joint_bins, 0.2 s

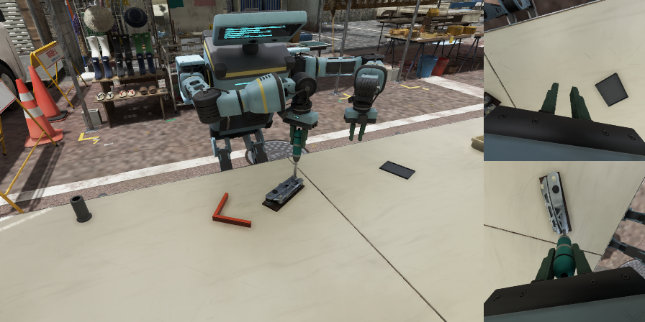R joints 119 4 -78 82 87 -101 138, 499 40 948, 0 0 -100, -87 -49 0, 31. L joints 127 67 -97 116 92 -88 -157, 454 335 892, 0 0 -100, 43 90 0, 24. Torso joints 366. Base. Camera 1265 -419 1413, -81 26 -52, 32 95 -3

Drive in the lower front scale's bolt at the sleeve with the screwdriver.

147 127 124 120 145 128 125 1 129 128 129 128 129 127 128 55 126 128 128 128
